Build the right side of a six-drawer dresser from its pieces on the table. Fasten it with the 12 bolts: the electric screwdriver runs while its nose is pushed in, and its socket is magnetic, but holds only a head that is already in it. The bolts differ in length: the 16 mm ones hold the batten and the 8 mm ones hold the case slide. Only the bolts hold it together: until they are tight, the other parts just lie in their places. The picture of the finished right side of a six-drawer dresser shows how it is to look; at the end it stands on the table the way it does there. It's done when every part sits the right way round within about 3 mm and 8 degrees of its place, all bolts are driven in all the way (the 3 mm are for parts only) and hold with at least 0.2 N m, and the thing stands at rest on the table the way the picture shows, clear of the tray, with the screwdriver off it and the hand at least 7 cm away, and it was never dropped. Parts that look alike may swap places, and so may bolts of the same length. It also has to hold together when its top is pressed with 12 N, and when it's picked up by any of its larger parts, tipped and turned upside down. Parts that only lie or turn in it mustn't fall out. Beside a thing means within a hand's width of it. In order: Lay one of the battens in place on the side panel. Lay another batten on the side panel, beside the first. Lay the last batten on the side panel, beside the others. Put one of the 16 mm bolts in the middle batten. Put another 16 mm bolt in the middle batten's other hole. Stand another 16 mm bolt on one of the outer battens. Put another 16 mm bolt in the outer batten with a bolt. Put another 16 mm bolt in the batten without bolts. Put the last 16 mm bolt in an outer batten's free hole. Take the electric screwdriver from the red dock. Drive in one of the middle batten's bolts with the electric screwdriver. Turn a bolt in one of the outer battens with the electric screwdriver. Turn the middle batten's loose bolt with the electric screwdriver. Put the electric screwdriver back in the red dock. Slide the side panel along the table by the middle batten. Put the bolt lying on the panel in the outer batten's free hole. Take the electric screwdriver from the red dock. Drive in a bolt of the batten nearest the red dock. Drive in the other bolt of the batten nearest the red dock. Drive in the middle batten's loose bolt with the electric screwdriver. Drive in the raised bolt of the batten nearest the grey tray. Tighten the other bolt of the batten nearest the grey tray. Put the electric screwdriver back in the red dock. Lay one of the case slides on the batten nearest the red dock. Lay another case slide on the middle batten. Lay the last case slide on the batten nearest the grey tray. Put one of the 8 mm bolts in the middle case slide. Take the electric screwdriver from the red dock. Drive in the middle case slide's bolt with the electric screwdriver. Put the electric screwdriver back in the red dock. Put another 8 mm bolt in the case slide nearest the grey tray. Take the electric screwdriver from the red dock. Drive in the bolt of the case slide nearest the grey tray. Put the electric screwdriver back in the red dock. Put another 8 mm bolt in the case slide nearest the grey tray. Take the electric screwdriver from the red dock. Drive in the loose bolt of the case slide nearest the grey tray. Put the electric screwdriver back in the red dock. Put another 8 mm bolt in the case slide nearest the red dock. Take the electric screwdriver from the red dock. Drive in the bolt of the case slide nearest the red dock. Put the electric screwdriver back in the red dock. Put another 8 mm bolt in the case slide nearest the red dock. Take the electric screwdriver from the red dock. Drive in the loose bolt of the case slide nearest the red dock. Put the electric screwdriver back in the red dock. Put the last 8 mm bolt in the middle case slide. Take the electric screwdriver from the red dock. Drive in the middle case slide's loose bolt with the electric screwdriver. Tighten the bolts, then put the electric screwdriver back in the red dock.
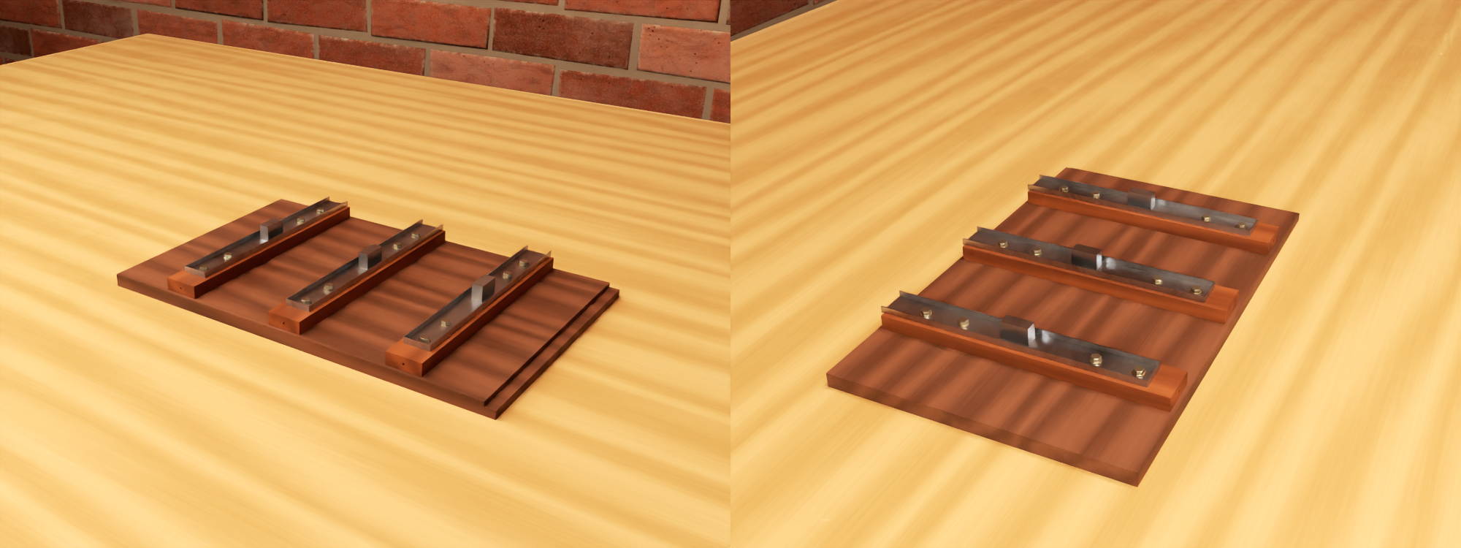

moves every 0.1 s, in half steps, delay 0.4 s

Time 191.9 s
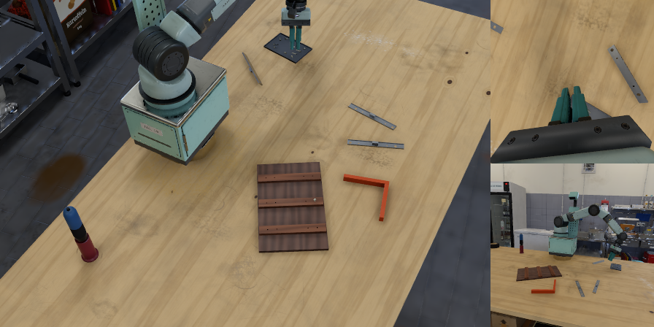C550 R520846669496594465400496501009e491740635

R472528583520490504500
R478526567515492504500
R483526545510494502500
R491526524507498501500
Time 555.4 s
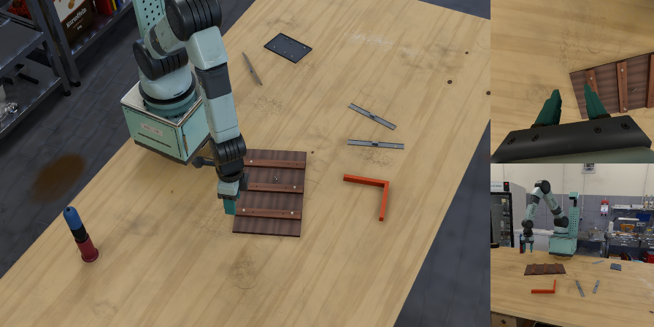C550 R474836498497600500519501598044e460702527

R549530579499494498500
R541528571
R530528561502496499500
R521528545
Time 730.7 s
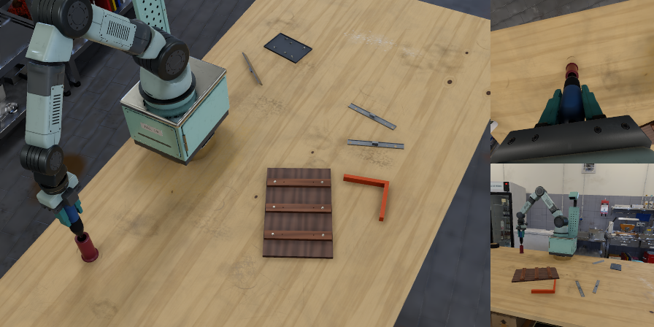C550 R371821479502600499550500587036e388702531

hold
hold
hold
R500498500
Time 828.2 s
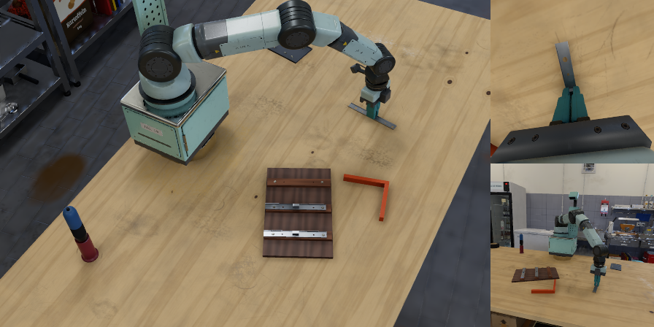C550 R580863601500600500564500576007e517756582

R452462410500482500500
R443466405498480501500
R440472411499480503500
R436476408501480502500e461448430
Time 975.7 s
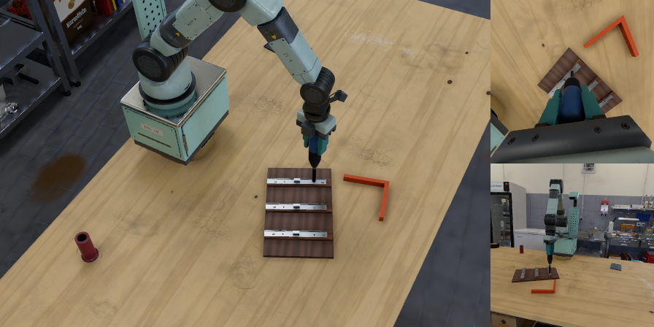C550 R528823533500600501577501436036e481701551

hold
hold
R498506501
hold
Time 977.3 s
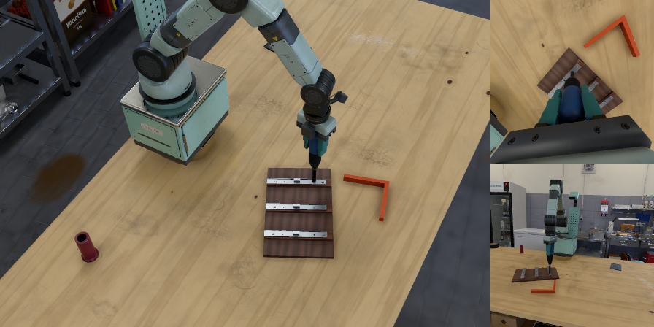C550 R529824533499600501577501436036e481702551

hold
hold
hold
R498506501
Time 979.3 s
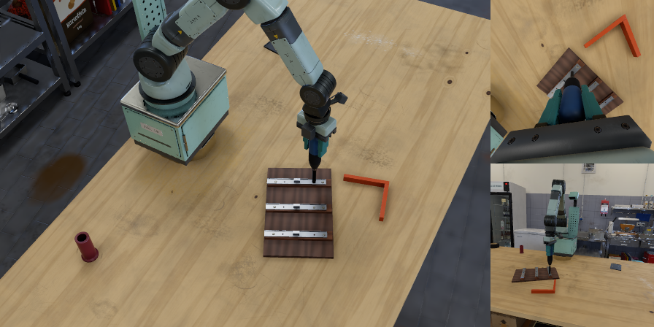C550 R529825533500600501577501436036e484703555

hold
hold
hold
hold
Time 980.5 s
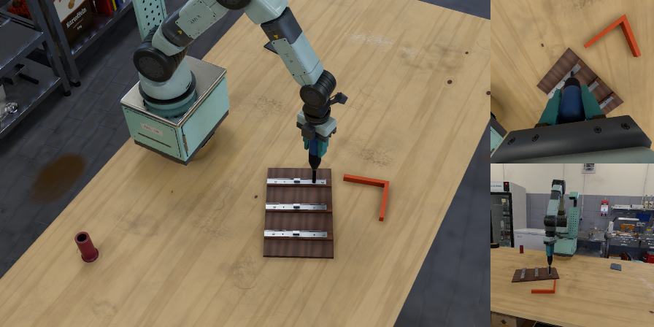C550 R529825533499600501577501436036e484703555

hold
hold
hold
hold
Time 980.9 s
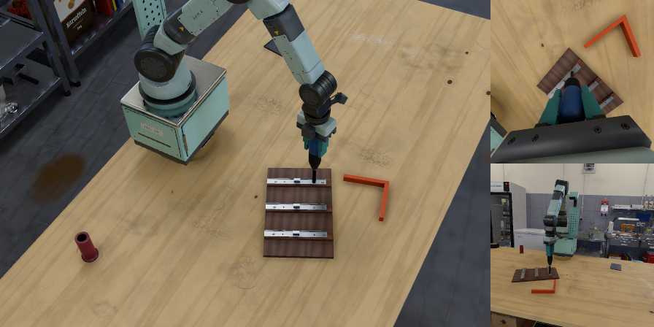C550 R529825533500600501576501436036e486703560

hold
hold
hold
hold
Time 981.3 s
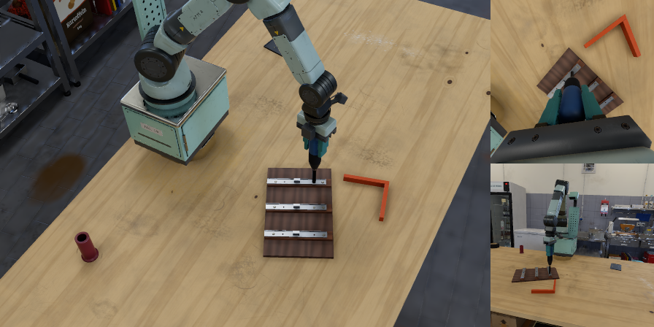C550 R529825533500600501576501436036e486703560

hold
hold
R498506501499500498500
R494504501500500496500
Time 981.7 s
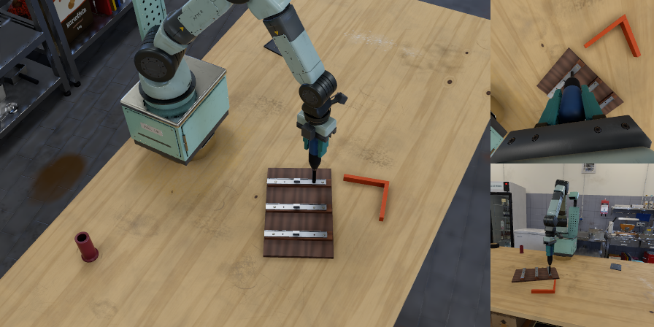C550 R529825533500600501576501436036e486703560

R488500499500500491500
R480500496504500485500
R472502491508500479500
R466506487510500473500
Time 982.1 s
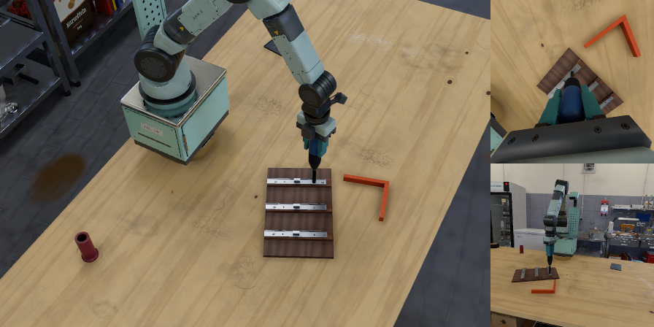C550 R528825533500600501576500436036e486703560

R464506488510502473500
R464508488510502473500
R466512489509500476500
R469512490509500481500
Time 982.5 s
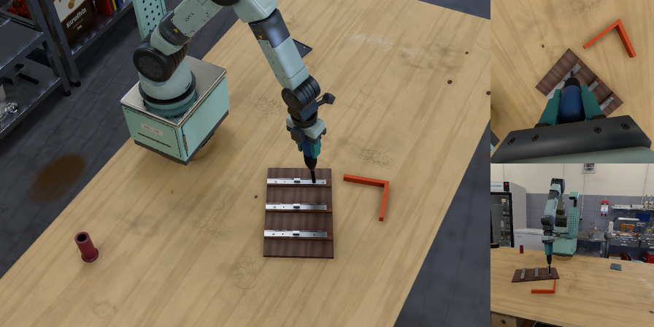C550 R524825531513599505576493436036e479699554

R476506491507500486500
R485498496503500492500
R493488499
R500478500499500503500
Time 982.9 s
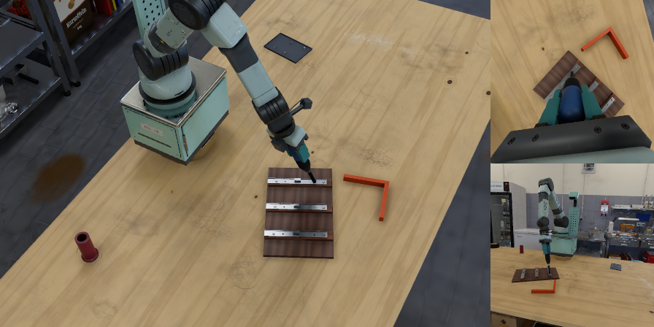C550 R517827529534594511573481434036e463699534

R504472500498500505500
R504466498496500506500
R491464491497500508500
R465468476497500508500
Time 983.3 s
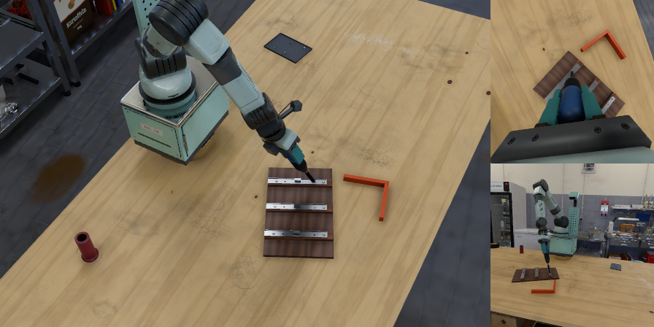C550 R514826528538592513572479434036e453701524

R438472460498500505500
R416474451498500505500
R407474446499500507500
R404474445497498508500
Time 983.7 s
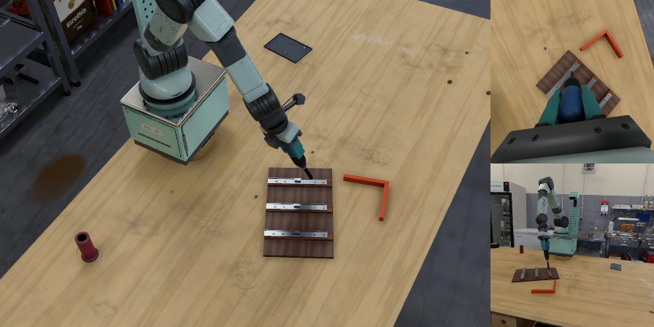C550 R513819527533594511573482434036e456695535

R402474444497500508500
R402476448497500508500
R401478451497500508500
R399478452496500506500
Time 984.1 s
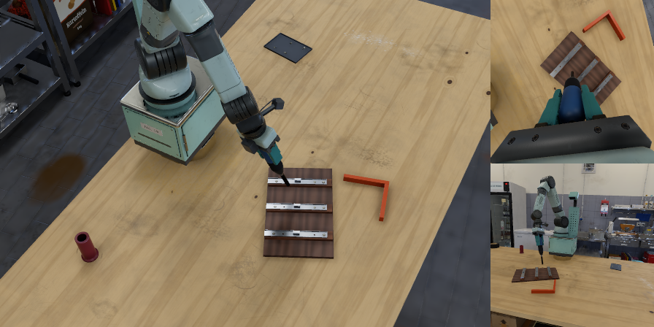C550 R496814517529595510574485435036e447690539

R396478451496500506500
R395480453497498508500
R392480452497500508500
R397482457497500508500
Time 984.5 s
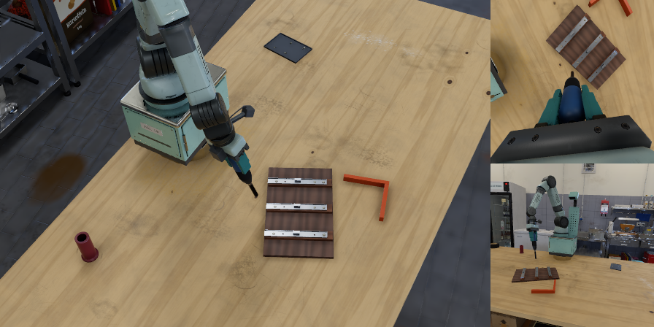C550 R475809507523597508575487435036e438687543

R395482458497500508500
R392484461497500508500
R391484464499500507500
R393486468499500507500
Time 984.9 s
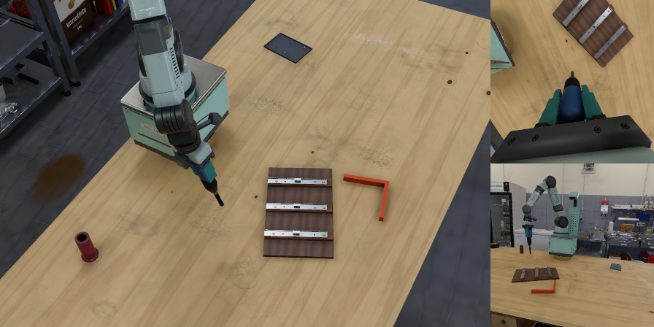C550 R454805498519598506576489436036e432685545

R391488468497500508500
R389488469497500508500
R390488471496500506500
R387488475497500508500
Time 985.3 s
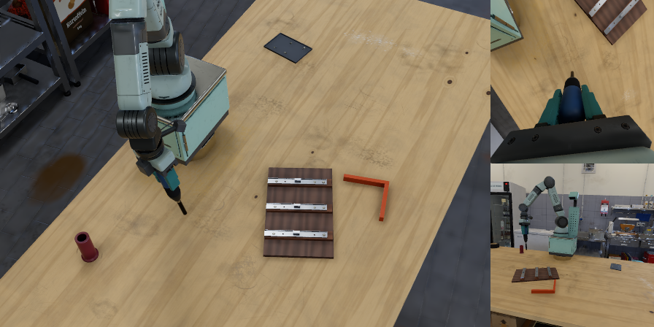C550 R431802490514599505576493436036e426685544

R389490478497500508500
R385490480497500508500
R391492484497500508500
R399492485497502508500
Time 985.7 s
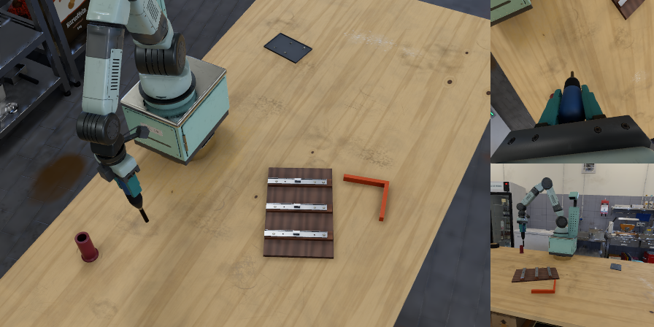C550 R409800485509600503577495436036e421686542

R408496487498502505500
R423500489498500505500
R442506493
R464512494499500503500
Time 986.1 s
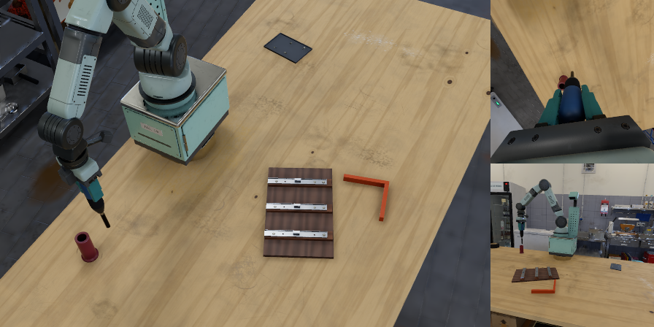C550 R386799481503600501577498436036e414689538

R483516497
hold
hold
hold
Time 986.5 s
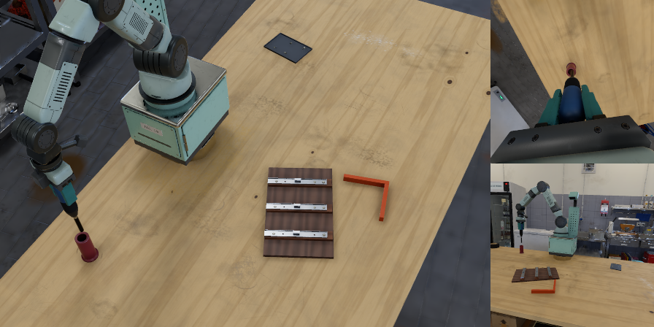C550 R371799479500600500577500436036e409692534

R500498500
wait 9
R500500500
R500516500
R500538500
R501554502
R501562502e479524472
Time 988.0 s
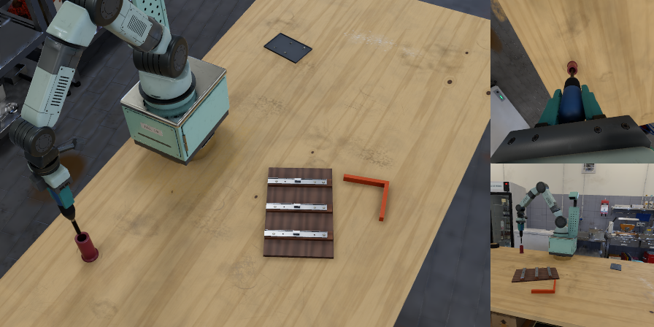C550 R370801479500600500576500435036e407693532

R500560500
R500554500
R502546499
R502538499
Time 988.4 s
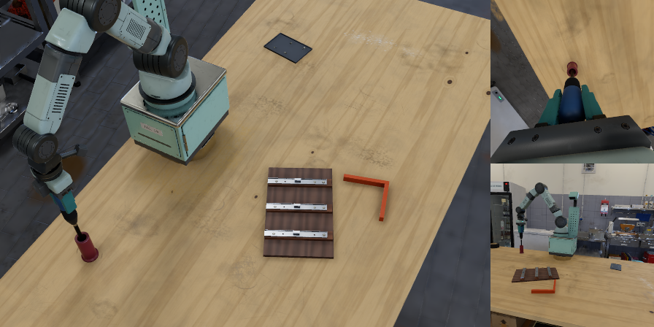C550 R370808479500600500576500435036e405696529

R500528500
R500522500
R500518500
R500516500
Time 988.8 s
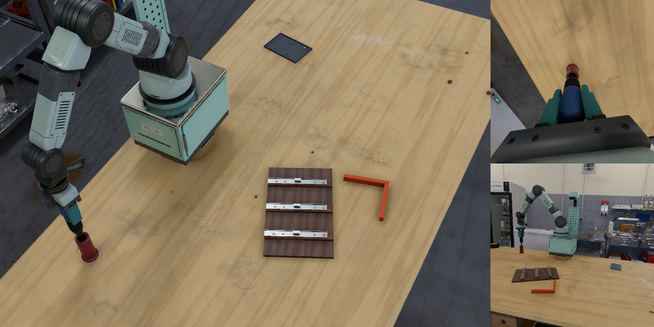C550 R370821479500600500576500435036e402701523

R498512501
hold
hold
hold
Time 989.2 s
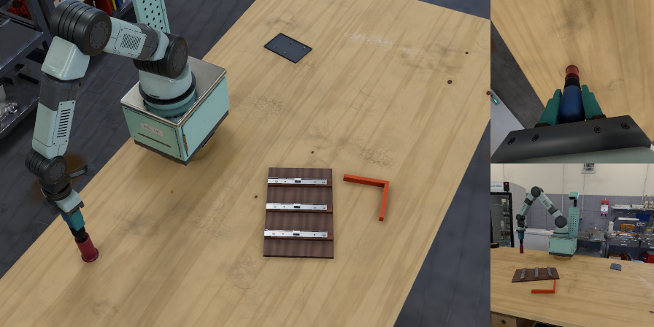C550 R370826479500600500576500436036e400704521

hold
hold
hold
hold
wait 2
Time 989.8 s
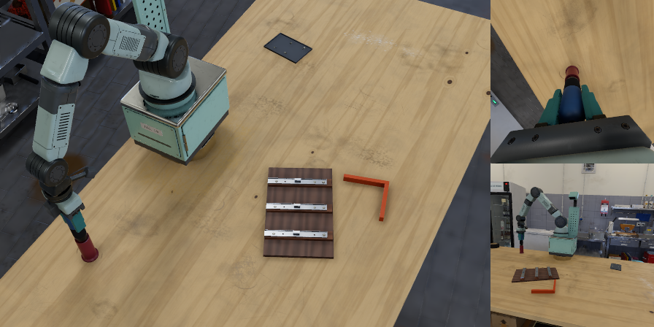C550 R370828479501600500576500436036e399705520

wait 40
R500500500501500502522
hold
hold
hold
hold
hold
R500494500
R500474500
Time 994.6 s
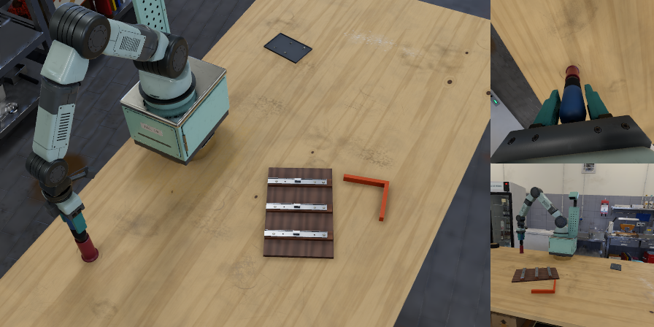C550 R370828479500600500576500435054e400705520

R499450498
R499428498
R504416498500500500460
R518420492500496500460
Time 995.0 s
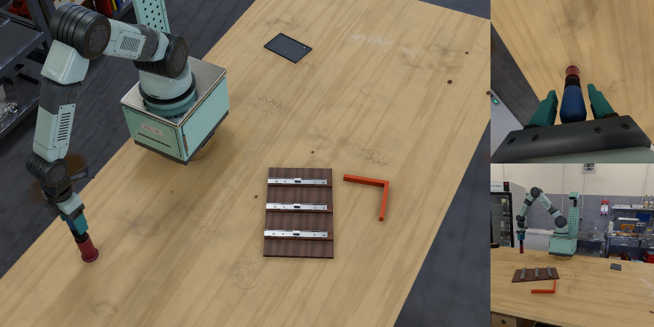C550 R370827479500600501576500435058e400705520

R540438482500492500460
R569470468502486499464
R592500460503480501500
R601516456503478501500
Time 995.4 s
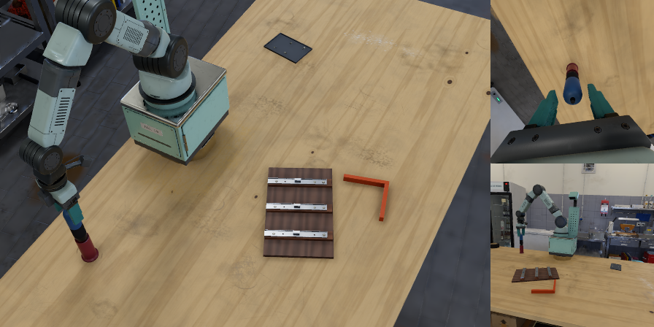C550 R370814479500600500576500436058e404698526

R605516454500478500500
R605516461500478500500e534510478
R610518467502478499500
R611518478502478499500
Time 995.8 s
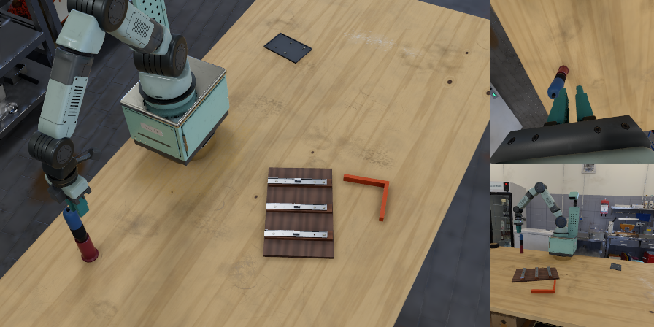C550 R382807473500600501582501443018e411695528

R611516487500480500500
R613518492501478502500
R612518495503478501500
R610518496502480499500
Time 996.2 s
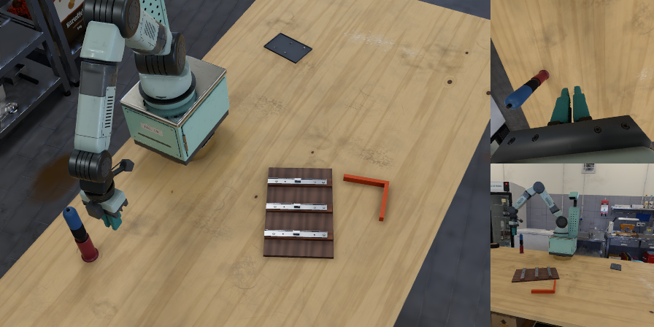C550 R404810465499600502590502457010e419697523

R614516494500480500500
R611516498501480502500
R614516505503478501500
R610516516502478499500
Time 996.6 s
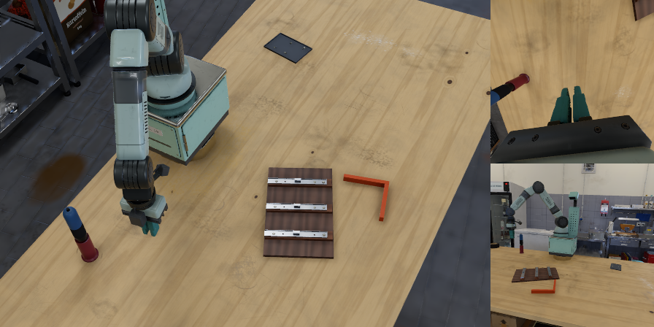C550 R427814462498600503596503471010e429699520

R606516526500478500500
R604514536500478500500
R603516543500480500500
R600516546501480502500
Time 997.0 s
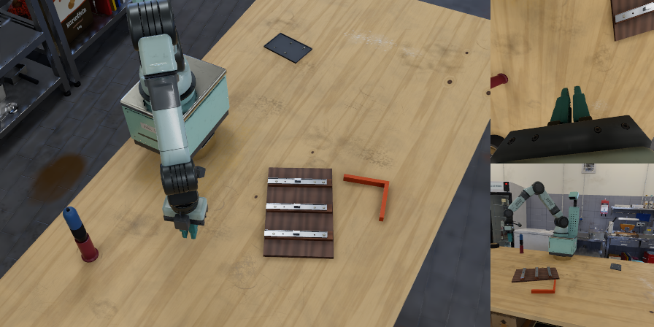C550 R451817462497600504599504485010e440702518

R599516547501480502500e546512510
R600514546502480499500
R603516547502480499500
R602516550501480502500
